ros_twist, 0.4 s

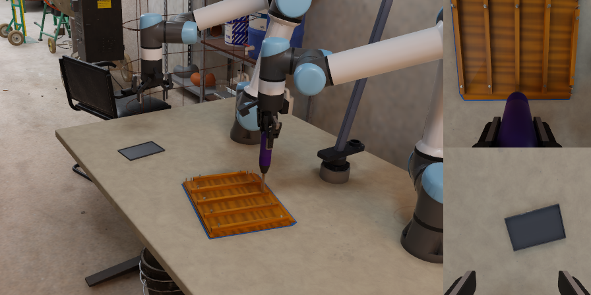R 441 -509 961, 0 0 -100, 99 -17 0, 84. L 309 -11 969, -1 -1 -100, -27 -96 1, 36. Camera 1157 989 1547, -51 -75 -43, -83 55 4

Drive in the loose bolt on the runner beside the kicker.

right_twist: {linear: {x: 0.000, y: 0.000, z: 0.000}, angular: {x: 0.00, y: 0.00, z: 0.00}}
right_gripper: {position: 0.084}
left_twist: {linear: {x: 0.017, y: -0.015, z: 0.068}, angular: {x: 0.00, y: 0.00, z: 0.00}}
left_gripper: {position: 0.026}
